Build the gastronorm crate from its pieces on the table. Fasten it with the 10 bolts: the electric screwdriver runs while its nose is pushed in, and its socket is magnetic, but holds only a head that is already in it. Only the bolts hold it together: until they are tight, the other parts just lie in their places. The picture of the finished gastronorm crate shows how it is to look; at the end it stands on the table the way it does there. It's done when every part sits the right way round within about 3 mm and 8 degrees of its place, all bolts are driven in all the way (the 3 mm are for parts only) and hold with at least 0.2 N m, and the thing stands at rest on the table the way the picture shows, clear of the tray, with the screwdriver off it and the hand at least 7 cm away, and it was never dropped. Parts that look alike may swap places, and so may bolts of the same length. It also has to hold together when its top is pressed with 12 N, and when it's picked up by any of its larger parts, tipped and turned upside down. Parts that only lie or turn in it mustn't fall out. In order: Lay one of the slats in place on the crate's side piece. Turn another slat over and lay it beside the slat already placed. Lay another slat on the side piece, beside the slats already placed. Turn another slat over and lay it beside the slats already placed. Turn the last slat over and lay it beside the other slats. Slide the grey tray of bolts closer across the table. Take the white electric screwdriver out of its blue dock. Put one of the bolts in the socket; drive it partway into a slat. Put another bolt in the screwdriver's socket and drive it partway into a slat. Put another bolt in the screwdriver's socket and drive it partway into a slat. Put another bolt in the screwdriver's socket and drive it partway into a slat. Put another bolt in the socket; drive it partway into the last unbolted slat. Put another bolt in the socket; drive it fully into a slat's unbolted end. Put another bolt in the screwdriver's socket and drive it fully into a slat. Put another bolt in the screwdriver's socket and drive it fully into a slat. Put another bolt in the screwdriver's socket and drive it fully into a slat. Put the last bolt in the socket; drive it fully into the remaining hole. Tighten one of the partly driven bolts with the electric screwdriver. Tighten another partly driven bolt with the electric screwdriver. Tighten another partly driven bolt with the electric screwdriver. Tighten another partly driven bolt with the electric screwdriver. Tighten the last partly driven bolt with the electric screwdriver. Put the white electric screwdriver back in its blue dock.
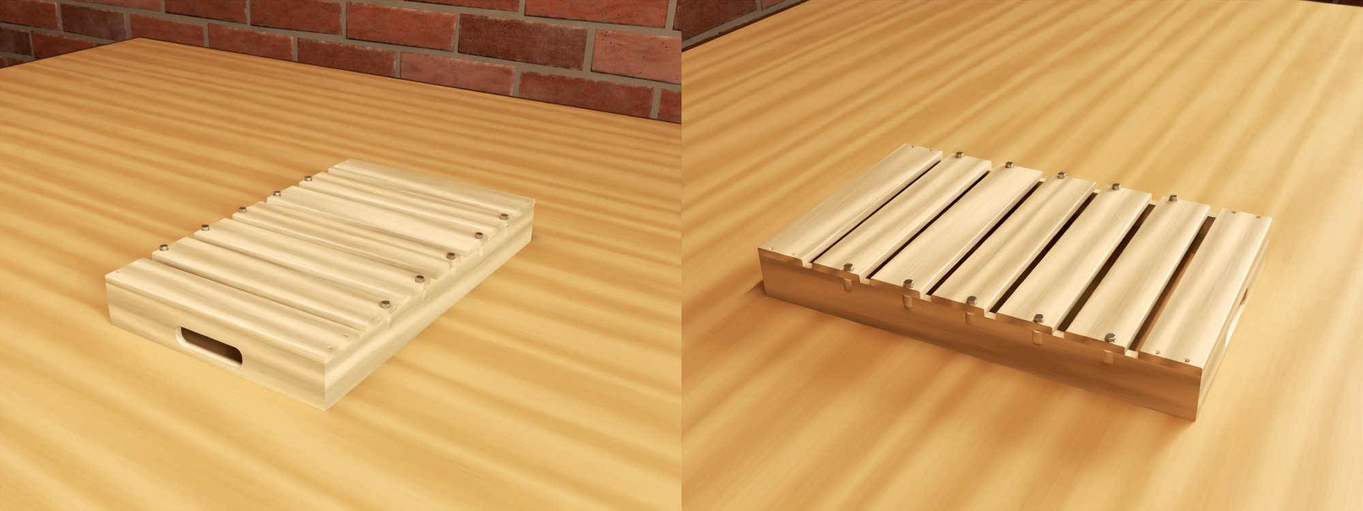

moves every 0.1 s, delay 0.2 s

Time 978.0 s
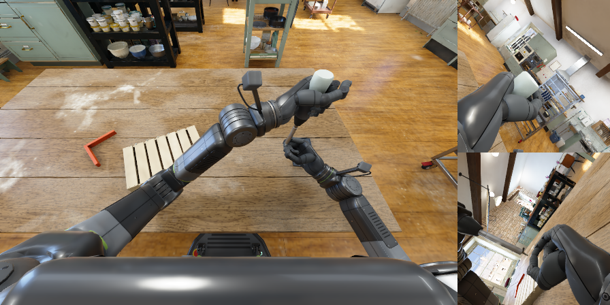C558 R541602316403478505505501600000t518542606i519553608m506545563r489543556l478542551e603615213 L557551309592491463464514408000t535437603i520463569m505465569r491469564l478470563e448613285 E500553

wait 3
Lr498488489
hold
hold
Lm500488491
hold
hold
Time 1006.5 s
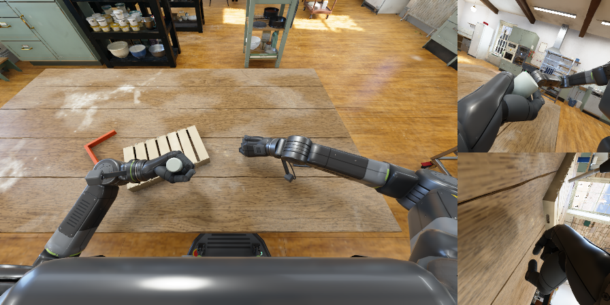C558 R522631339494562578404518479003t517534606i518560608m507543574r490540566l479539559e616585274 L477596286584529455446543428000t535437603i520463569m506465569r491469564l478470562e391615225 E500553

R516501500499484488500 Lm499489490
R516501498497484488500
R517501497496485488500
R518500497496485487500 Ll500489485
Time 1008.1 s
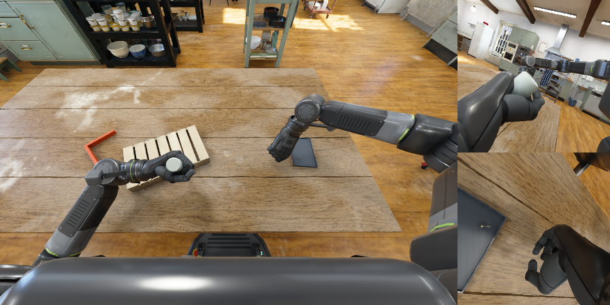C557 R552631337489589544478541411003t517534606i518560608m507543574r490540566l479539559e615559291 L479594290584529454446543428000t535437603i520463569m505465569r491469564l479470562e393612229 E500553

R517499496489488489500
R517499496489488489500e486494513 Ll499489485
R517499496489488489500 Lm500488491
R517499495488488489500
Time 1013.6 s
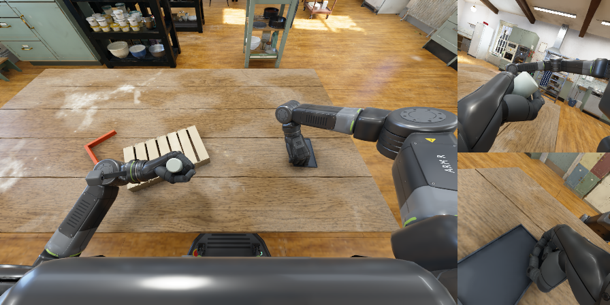C558 R572640331518598501530495405000t518540603i519554606m507544565r490542558l478541553e597562302 L477592288584529455446543428000t535437603i520463569m506465569r491469564l478470562e391610227 E500553

Rl500500499 Ll500489485
Ri501496499 Lm500489490
R501503499
hold
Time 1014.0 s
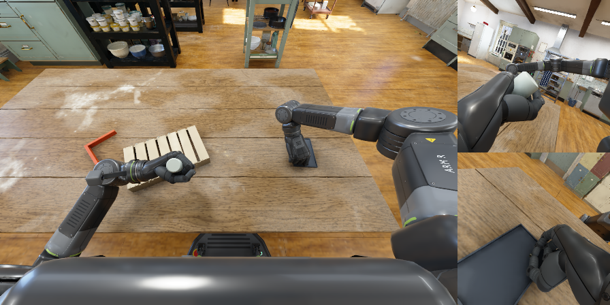C558 R572640331518598501530495405000t519541604i520554606m507545563r490543556l478542551e597562302 L477592288584529455446543428000t535437603i520463569m505465569r491469564l479470562e391610227 E500553

R501503499
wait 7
Ll499489485
hold
hold
hold
hold
hold
Lr498488489
hold
hold
Lm500488491
hold
hold
hold
Lr499488490
hold
hold
hold
Ll500489485
hold
L501498500
R501501499 L504494502500501500500m499489490
R501499499 L507489503499503499500
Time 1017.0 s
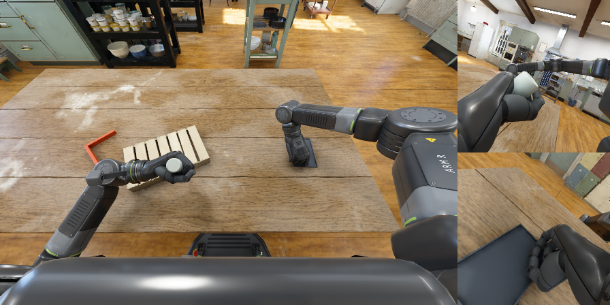C558 R572640331518598501530495405000t519540604i520554606m507545563r490543556l478542551e597562302 L477592289584529455446543428000t535437603i520463569m506465569r491469564l479470562e391610227 E500553

R500493498t499504499i500496498 L514480507497506498500
R499488498500501501500 L521472510496508497500
R496485497501504503500t500505498 L528466513494508497500
R494487494501508505500i501495498 L532463515492508497500
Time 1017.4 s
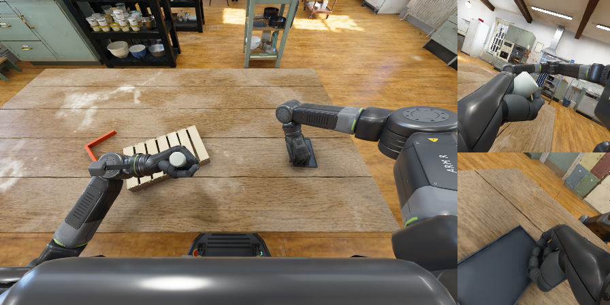C558 R572638330517599501530495405000t518540605i519553607m507545563r490543556l478542551e598560301 L482585291582524447442542430000t535437603i520463569m505465569r491469564l479470562e393612237 E500553

R491491490501512507500 L536462515491507497500
R489495488502514509500 L537463514490505497500
R488498487502516510500 L539465514490503497500
R487497487501517510500 L539468514489501497500l499489485
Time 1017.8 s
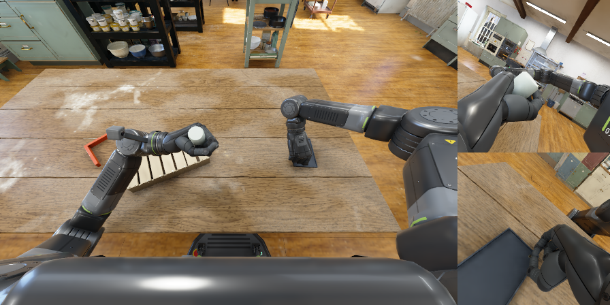C558 R568638324508600501515499401000t518540605i519553607m507545563r490543556l478542551e603564295 L496574294576512436437536431000t535437603i520463569m505465569r491469564l479470562e401617256 E500553

R486497487501517510500 L540470513489499496500
R486496488500517510500e515500487 L539470513489497495500m500489491
R485496488500517509500 L541468513489495494500
R484495489499517509500 L541468513490494492500
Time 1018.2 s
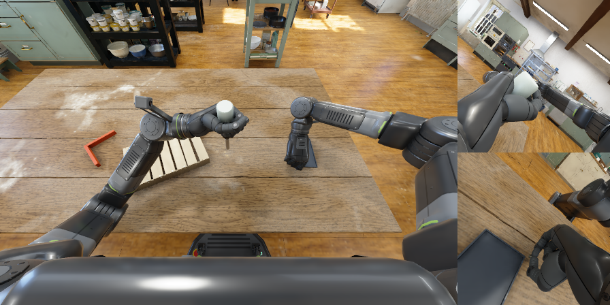C558 R562638319495600502491501400000t518540605i519553607m507545563r490543556l478542551e609565289 L512561300576497435438528427000t535437603i520463569m505465569r491469564l478470562e413616271 E500553

R484496488498517509500 L542467512490493490500
R484495489498518509500 L541467512491493489500
R484495490498517508500 L537469511492493489500e528490521
R484494490497517507500t501505497 L531474510493493489500e521487519
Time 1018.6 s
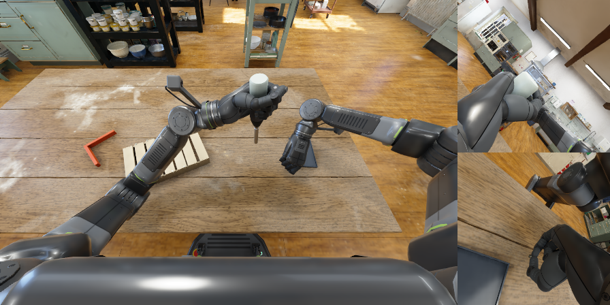C558 R555636315483599503467497406000t518540605i519553607m507545563r490543556l478542551e614566283 L530548306579478442447525419000t535437603i520463569m505465569r491469564l478470562e428614281 E500553

R482494490496518507500 L522480508495494491500
R481494490496518507500 L514487505496496494500
R480495490495518507500 L506493501
R480494492495517507500 L501497500
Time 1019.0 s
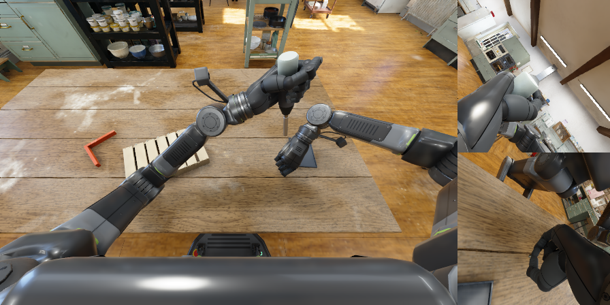C558 R547634311474597503445488417000t518540605i519553607m507545563r490543556l478542551e618568278 L540539309578463450456524413000t535437603i520463569m505465569r491469564l478470562e436611286 E500553

R480494493494517506500 L498498500500499500500
R480493493494518506500e507500490
R479493493494518506500 L499499499
R478493495494517506500
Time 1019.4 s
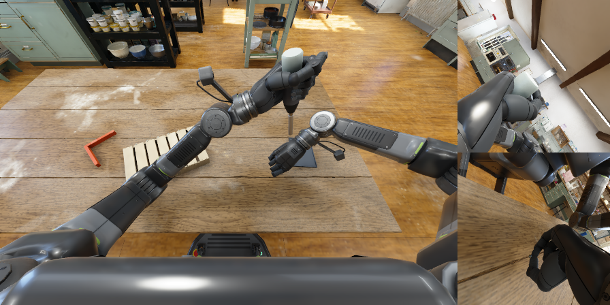C558 R539632309467594502428476435000t518540605i519553607m507545563r490543556l478542551e621569274 L541539310579462451457524413000t535437603i520463569m505465569r491469564l478470562e436611286 E500553

R478494496494517506500
R478495496493517505500
R477495496493517505500i501496497
R476495497492517505500
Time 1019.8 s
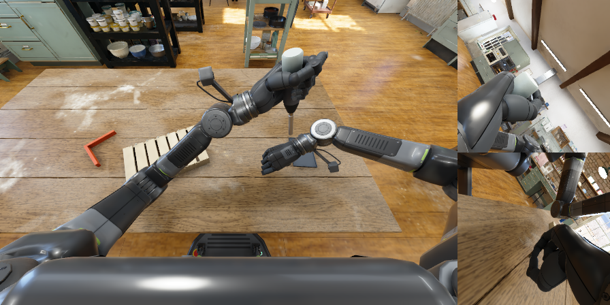C558 R530630307460592503417465457000t518540605i519553607m507545563r490543556l478542551e622570271 L541539310579462451457523413000t535437603i520463569m505465569r491469564l478470562e437611286 E500553

R475494498492517505500
R475494498492517506500e499503500
R475494497492517506500 Lm500489490l500489485
R475494498492517505500
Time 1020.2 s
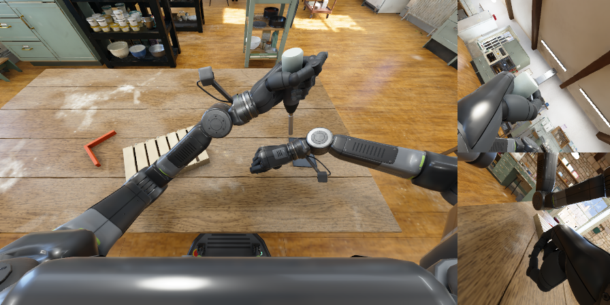C558 R520628306454589502412455483000t518540605i520553607m507545563r490543556l478542551e622572270 L541539310579462452457523413000t535437603i520463569m505465569r491469564l478470562e437611286 E500553

R475494499492517505500
R476494500492516506500
R477494501492516506500
R477494502492516506500
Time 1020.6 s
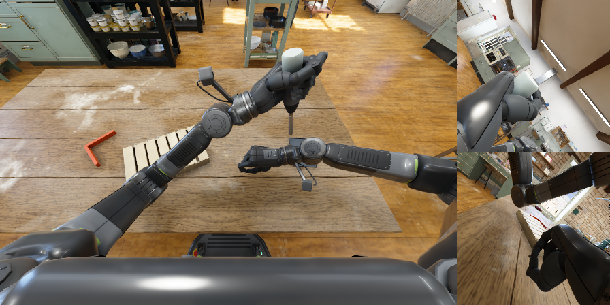C558 R510625307448586503415448509000t518540605i520553607m507545563r490543556l478542551e621573272 L541539310579462452457523413000t535437603i520463569m506465569r491469564l479470562e437611286 E500553

R477493502491516506500
R478494502491516507500
R479494503491515507500
R482494502491515508500i500496498
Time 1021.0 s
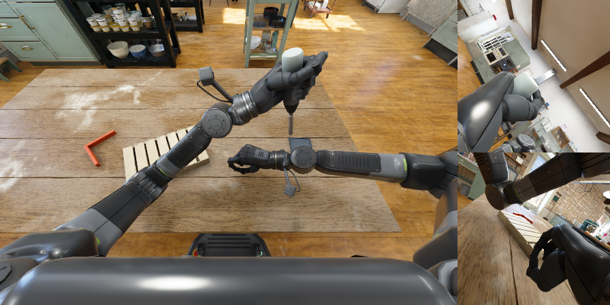C558 R501623308442581505425444535000t518540605i520553607m507545563r490543556l478542551e617573277 L541538310579462452457523413000t535437603i520463569m506465569r491469564l479470562e437611286 E500553

R484494503490514508500e492513504
R485494504490514509500 Lr498488489
R487493505490513510500
R489492505490512511500
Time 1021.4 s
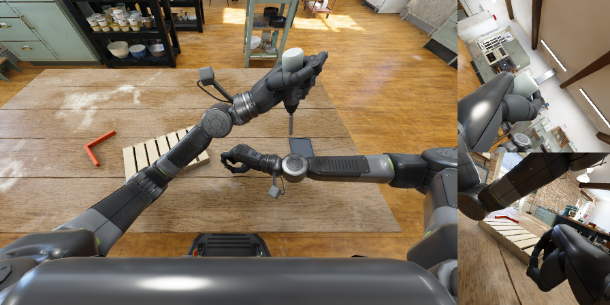C558 R494621310434575506441443557000t518540605i519553607m507545563r490543556l478542551e614577280 L541539310579462452457523413000t535437603i520463569m506465569r491469564l479470562e437611286 E500553

R493493505490511511500 Li501491488
R497493505489510512500t501506497 Lm500488491
R502493504489508513500
R506493504489507514500
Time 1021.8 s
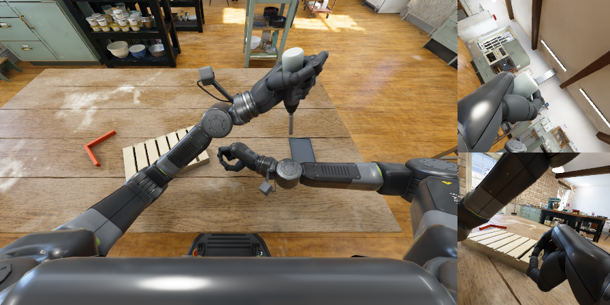C558 R493615316424564507461445574000t518540605i519553607m507545563r490543556l478542551e614583280 L543536314579462451457523413000t535437603i520463569m506465569r491469564l479470562e439609290 E500553

R510492504489505514500 Lr499488490
R514492504488504515500
R518492503488502515500 Ll499489486
R520493502488501515500
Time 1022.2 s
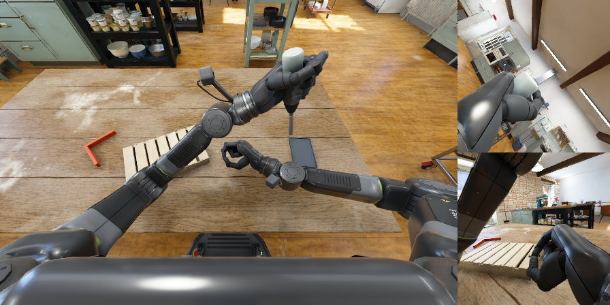C558 R497612318412548504477452585000t518541606i519553607m507545563r490543556l478542551e617591269 L543536314579462451457523413000t535437603i520463569m506465569r491469564l479470562e439609291 E500553

R524493503488499515500
R527494502488498515500 Li501491487
R531495502488498514500 Lm500489490
R532494501488497514500e493513465
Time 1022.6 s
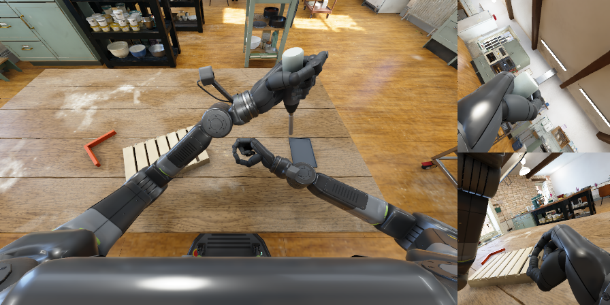C557 R507609319404529496485463592000t518541606i519553607m507545563r490543556l478542551e615604249 L543536313579462451457523413000t535437603i520463569m506465569r491469564l478470563e439609291 E500553

R533493501487496514500 Ll499489485
R534493501487495514500
R536494501487494514500e499502484
R536494500487494513500e496505485
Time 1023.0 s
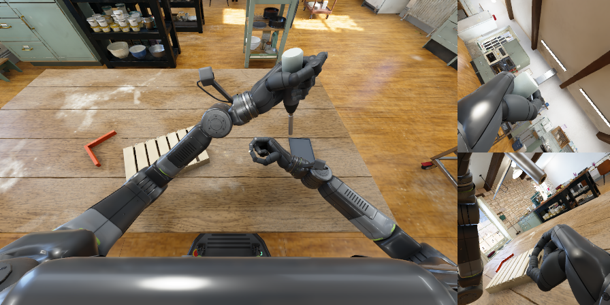C558 R518609316401508487486478597000t518541606i519553607m507545563r490543556l478542551e612610234 L541539310579462452458523413000t535437603i520463569m506465569r491469564l478470563e437611286 E500553

R536494499487493512500e495506487
R534494499487493511500e494505490
R529493500489494510500e495504494
R523493499492495507500e496504496
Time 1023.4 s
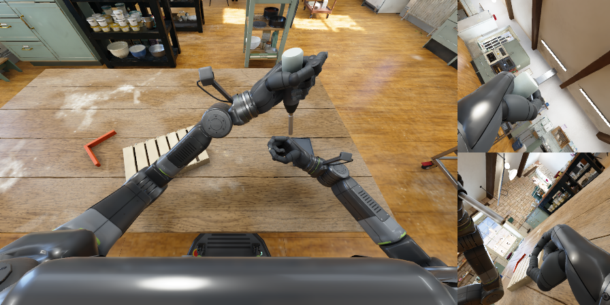C557 R536603319403488479480493598000t518541606i519553607m507545563r490543556l478542551e612609232 L543536314579462451457523413000t535437603i520463569m506465569r491469564l478470563e439609291 E500553

R514493499495497504500
R506493499497498502500e496503499 Ll500489485
Lm499489490
hold
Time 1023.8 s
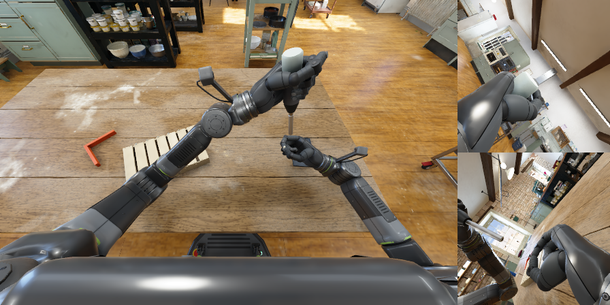C557 R543600319405479476476500597000t518541606i519553607m507545563r490543556l478542551e611610230 L543536314579462451457523413000t535437603i520463569m506465569r491469564l478470563e439609291 E500553

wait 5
Lm500489490
hold
Lr498488489
Rt501506496
Ll499490484
Lr499488489
hold
hold
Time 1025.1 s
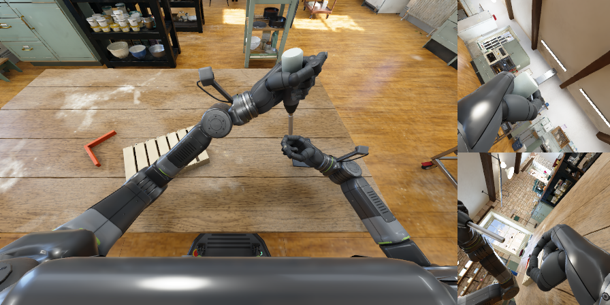C558 R541603315406478475475500597000t518541606i519553607m507545563r490543556l478542551e608613227 L541539310579462452457523413000t535437603i520463569m505465569r491469564l478470562e437611286 E500553

Ri501497499
hold
Ll500489485
hold
hold
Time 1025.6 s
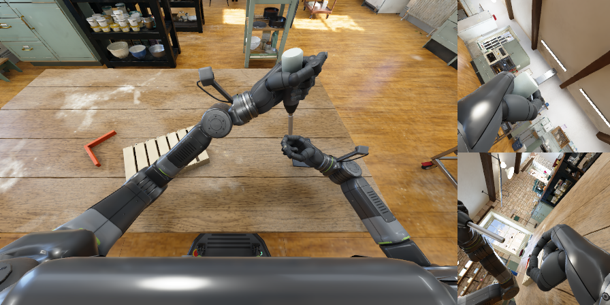C558 R541603315405478475475500597000t518541606i520553607m507545563r490543556l478542551e608613227 L541539310579462451457523413000t535437603i520463569m505465569r491469564l478470562e437611286 E500553

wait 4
Lm500489491
R499499499500503500500 L500499499i500491486
R500499499500507500500 L502501499501499502500e499497503
R500499499500510500500 L506503497501499504500
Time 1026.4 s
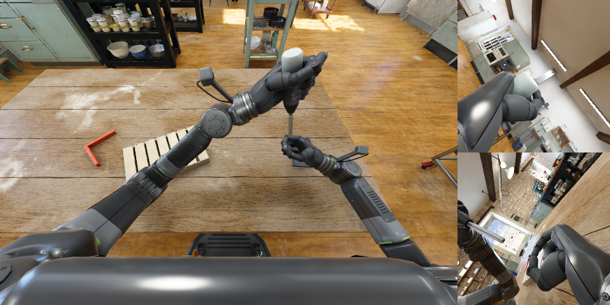C558 R541603315405478476475500597000t518541606i520553607m507545563r490543556l478542551e608613226 L541539310579462452458523413000t535437603i520463569m505465569r491469564l478470562e437611286 E500553

R500499499500511500500 L510505496502498507500r498488490
R499499499500509500500 L514508496502497510500
R499499499500505500500 L516509497502496511500
L518509497501496512500r499488490
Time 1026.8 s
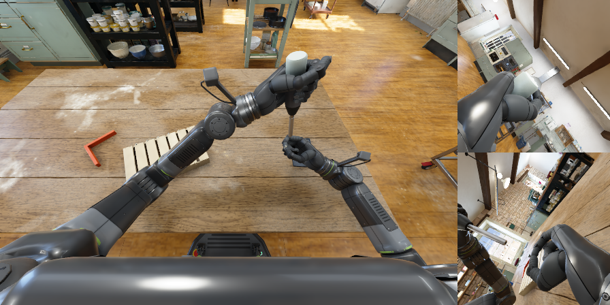C558 R541603315403478489489500599000t518541606i520553607m507545563r490543556l478542551e606614220 L544541309582468453458522412000t535437603i519463569m506465569r491469564l478470562e440612286 E500553

L519510498501496512500i501491487
R499499500 L517511498502496511500e516500499
L513511497502496509500e506497503
L508509497501497507500e500496505
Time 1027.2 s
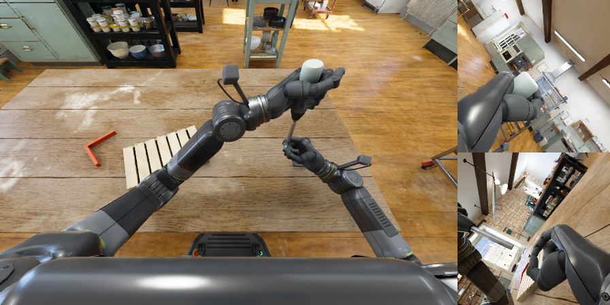C558 R543599316403478492492500600000t518541606i520553607m507545563r490543556l478542551e607610220 L554543309588482456459516410000t535437603i520463569m506465569r491469564l478470562e449609286 E500553

L504508498
L501507499501500502500
L500505500
L499503500
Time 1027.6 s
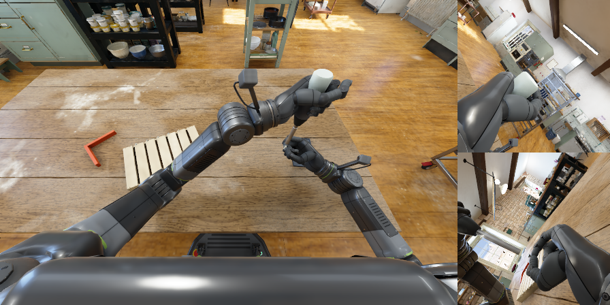C558 R541603315403478491491500600000t518541606i520553607m507545563r490543556l478542551e606614219 L556551307591489460461515409000t535437603i520463569m506465569r491469564l478470562e447613285 E500553

L499501500500500501500
hold
hold
hold
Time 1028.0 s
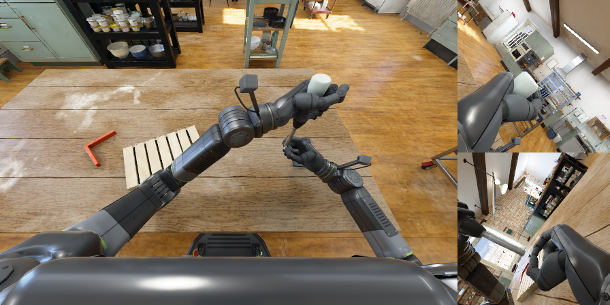C558 R541603315403478491491500600000t518541606i520553607m507545563r490543556l478542551e606614219 L556553308591490460461514409000t535437603i520463569m506465569r491469564l478470562e446613285 E500553

hold
hold
Li501491487
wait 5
Rt502506496
Ri500497499
hold
hold
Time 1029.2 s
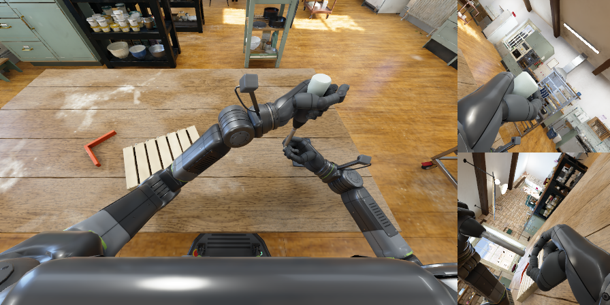C558 R541603315403478491491500600000t519541606i520553607m507545563r490543556l478542551e606614219 L556552308591490460461514409000t535437603i520463569m506465569r491469564l478470562e447613285 E500553

hold
Ri501495498
Rt499503499i501495497
Ri501494497
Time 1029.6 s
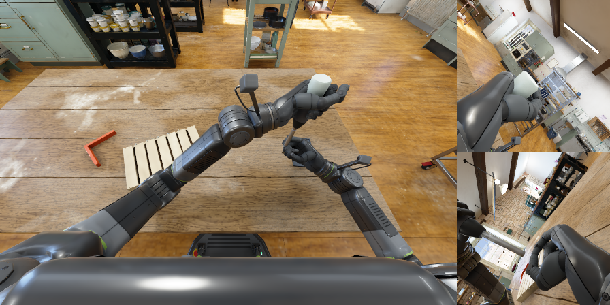C558 R541603315403478491491500600000t520543604i519553608m507545563r490543556l478542551e606614219 L556552308591490460461514409000t535437603i520463569m506465569r491469564l478470562e447613285 E500553

Rt499504499
hold
R499499500500501500500t500505498
R499499500500503500500i501495497m500501500 L500497500
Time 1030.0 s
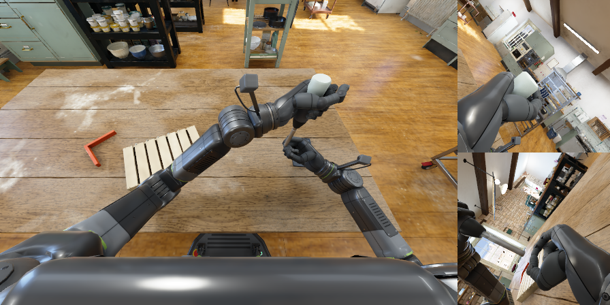C558 R541603315403478491491500600000t519542605i520552608m507545563r490543556l478542551e606614219 L556553308591490460461514409000t535437603i520463569m506465569r491469564l478470562e447613285 E500553

R499499499500499500500 L499499500
R499499499500498500500
Rt500505497
hold
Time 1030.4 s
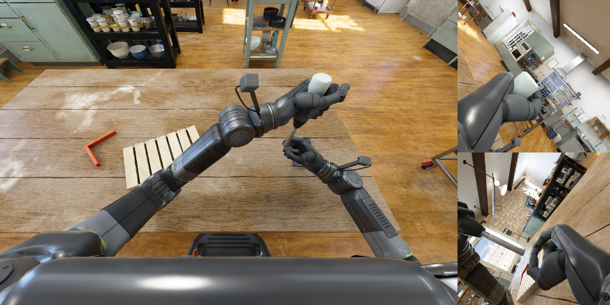C558 R543599316403478492492500600000t519543606i521552608m507545563r490543556l478542551e607610220 L558549309591490459461514409000t535437603i520463569m506465569r491469564l478470562e448609287 E500553

L499498499
R499498500500501500500
R498497500500503499500 L500496499
R497496500500505499500 L501495500
R497497499500507499500 L501496500l500489486
R499498499501507500500
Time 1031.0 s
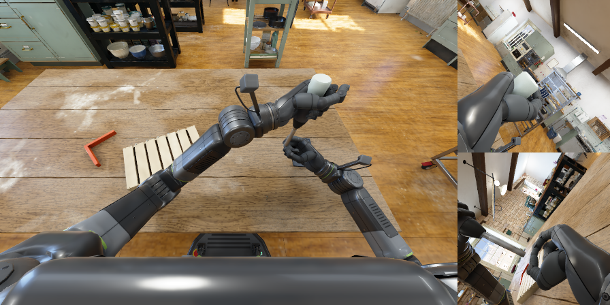C558 R541602315402479494494500600000t519543606i521552608m507545563r490543556l478542551e606614218 L556552307591490459461514409000t535437603i520463569m506465569r491469564l478470562e447613285 E500553

hold
R499499500500501500500
hold
hold
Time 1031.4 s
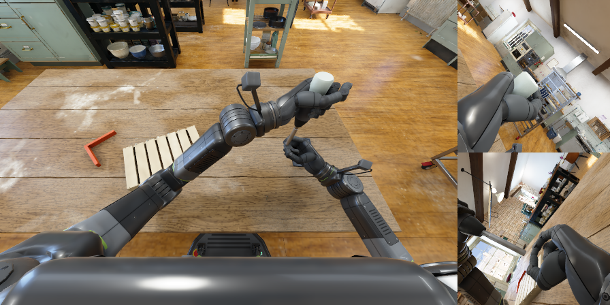C558 R542598317402479502502500600000t519543606i521552608m507545563r490543556l478542551e605611216 L558548309591490459461514409000t535437603i520463569m506465569r491469564l479470563e449609287 E500553

hold
hold
hold
Ll499489485
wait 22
Li502491487
hold
hold
hold
hold
hold
Li501491487
hold
hold
hold
hold
Ll500489484
Li500491488
hold
hold
hold
hold
hold
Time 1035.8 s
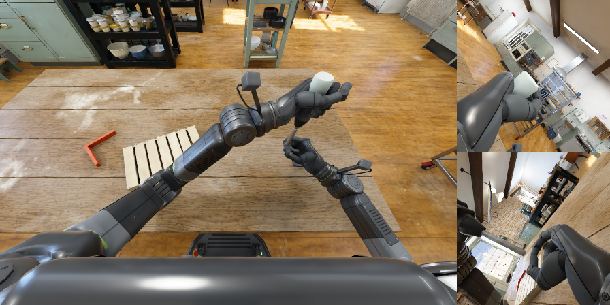C558 R541602315402479501501500600000t519543606i521552608m507545563r490543556l478542551e604614215 L557552308591490460461514409000t535437603i520463569m505465569r491469564l479470562e448612285 E500553

Li501491487
Ll499489485
hold
hold
Lm499489490
hold
hold
hold
hold
hold
hold
hold
hold
hold
Lm500489491
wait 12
Ll500489485
Lr498488489
Lm500489490
hold
R498499500 L498498500501499501500
R494497500502500499500 L493496501501498503500
R489495499504499497500 L487493501501498505500
R479491498508498494500 L475489502502496509500e483490512
R469489498511498492500 L463486503503494513500e471481519
R462487497514497491500 L454484505504494516500
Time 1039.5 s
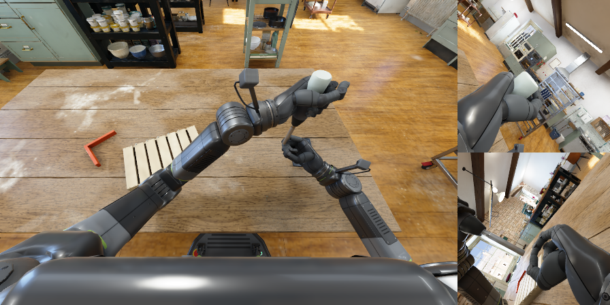C558 R539597317402481500501496600000t519543606i521552608m507545563r490543556l478542551e605611218 L555547309592495461462513408000t535437603i520463569m505465569r491469564l479470562e446607289 E500553

R460486497515497490500 L450485506505494517500r499488490
R460484496516496489500e502502526 L447486506506495518500
R461484495516496489500 L446487505507496519500
R462485494516496489500 L445489506509498519500
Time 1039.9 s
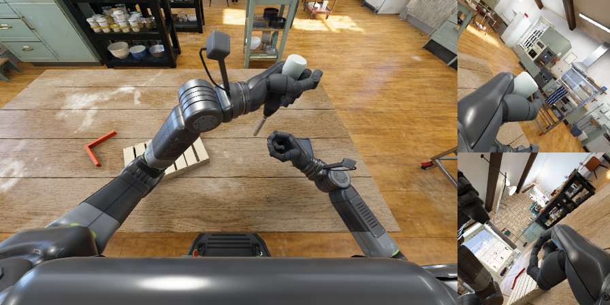C558 R524593316400495494495477597000t519543606i521552608m507545563r490543556l478542551e604614226 L537542312594516470468511406000t535437603i520463569m505465569r491469564l479470562e430596298 E500553

R461485494516496490500 L444492506510499518500
R462486494516496490500e504494537 L443496507511501517500i502491487
R463486493516495489500 L444499507512502517500
R466487493516495489500 L446502508513502516500l499489485
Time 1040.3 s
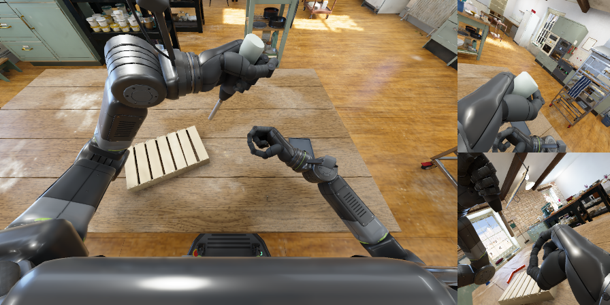C558 R507591312402512488484457589000t519543606i521552608m507545563r490543556l478542551e603616239 L513544313588542478470515406000t535437603i520463569m506465569r491469564l479470562e408586296 E500553

R467487493516495490500 L448505508514502515500i501491487
R468489492516495490500 L448508507515503514500
R469489491516495490500 L447511506515503514500
R471490491516494491500 L448513505515502514500m500488491
